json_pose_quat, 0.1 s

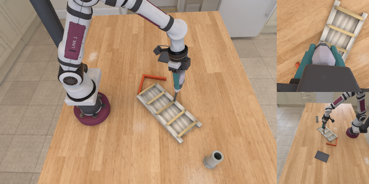R 407 39 926, 17 -12 -98, -56 -83 0, 33. Camera 282 -392 1489, -7 57 -82, 100 3 -6
{"arm": {"position": [0.407, 0.039, 0.926], "rotation": [0.031, 0.951, -0.292, 0.098], "gripper": 0.033}}

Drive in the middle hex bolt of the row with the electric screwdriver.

{"arm": {"position": [0.409, 0.034, 0.927], "rotation": [0.016, 0.952, -0.294, 0.089], "gripper": 0.023}}
